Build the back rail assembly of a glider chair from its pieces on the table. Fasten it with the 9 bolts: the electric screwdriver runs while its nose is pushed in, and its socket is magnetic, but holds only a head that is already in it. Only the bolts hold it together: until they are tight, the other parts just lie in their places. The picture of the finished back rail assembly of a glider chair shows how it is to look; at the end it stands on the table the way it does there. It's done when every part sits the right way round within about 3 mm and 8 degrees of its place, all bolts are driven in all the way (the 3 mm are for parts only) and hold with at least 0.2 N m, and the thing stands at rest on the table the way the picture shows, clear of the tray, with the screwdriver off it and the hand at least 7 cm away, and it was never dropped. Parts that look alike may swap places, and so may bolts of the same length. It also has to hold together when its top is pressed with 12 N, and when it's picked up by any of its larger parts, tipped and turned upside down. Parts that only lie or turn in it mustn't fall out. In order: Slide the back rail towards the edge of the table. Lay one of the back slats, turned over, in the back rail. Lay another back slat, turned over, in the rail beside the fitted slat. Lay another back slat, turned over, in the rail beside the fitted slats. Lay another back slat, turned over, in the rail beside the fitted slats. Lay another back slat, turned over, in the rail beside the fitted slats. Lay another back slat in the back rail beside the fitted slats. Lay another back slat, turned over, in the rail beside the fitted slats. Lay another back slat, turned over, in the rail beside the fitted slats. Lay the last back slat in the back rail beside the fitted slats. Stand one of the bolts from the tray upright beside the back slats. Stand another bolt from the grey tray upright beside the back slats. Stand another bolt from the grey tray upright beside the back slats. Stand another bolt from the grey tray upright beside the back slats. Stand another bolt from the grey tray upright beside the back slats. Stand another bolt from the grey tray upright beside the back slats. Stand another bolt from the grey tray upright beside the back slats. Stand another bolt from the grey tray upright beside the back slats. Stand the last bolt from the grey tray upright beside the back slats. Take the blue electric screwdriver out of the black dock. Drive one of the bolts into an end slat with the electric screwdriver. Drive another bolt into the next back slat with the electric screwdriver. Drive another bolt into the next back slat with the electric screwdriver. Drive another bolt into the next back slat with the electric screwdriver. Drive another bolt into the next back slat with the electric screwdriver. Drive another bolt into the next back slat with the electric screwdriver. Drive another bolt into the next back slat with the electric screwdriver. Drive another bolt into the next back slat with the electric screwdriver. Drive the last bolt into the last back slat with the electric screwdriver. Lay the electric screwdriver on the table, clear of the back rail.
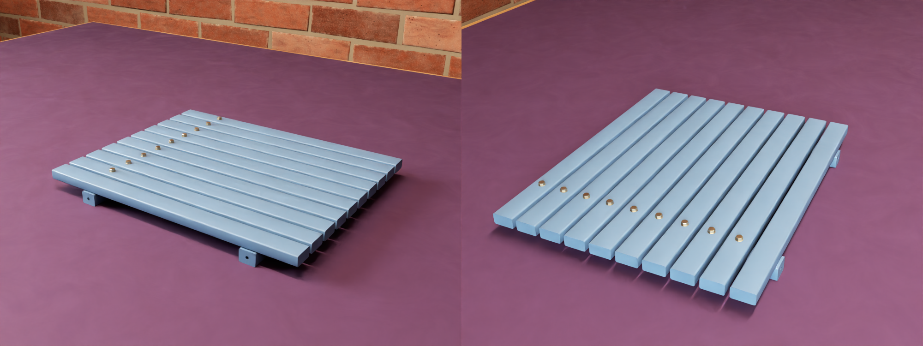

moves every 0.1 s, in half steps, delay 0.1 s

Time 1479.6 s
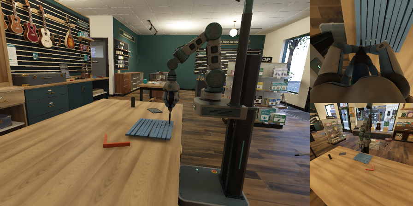C512 R529557515500600501443499582025t500477655i522500656m500521656r478500656e583445506

Rr528501483
Rr528501483
Rr528501483
Rr528501483
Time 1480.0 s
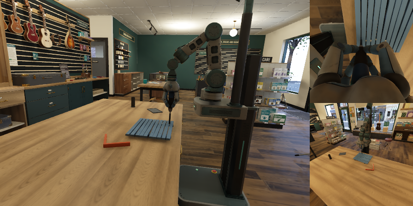C512 R529557515500600501443499582025t500477655i522500656m500521656r478500656e583445506

Rr528501483
Rr528501483
R500500500m500475485r528501483
Rr528501483
Rr528501483
R501498502r528501483
Rr528501483
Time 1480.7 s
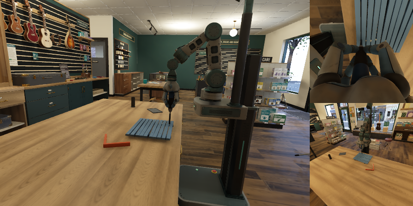C512 R529557515500600501443499582025t500477655i522500656m500521656r478500656e583445506

Rr528501483
Rr528501483
Rr528501483
Rr528501483
R500500500r528501483
Rr528501483
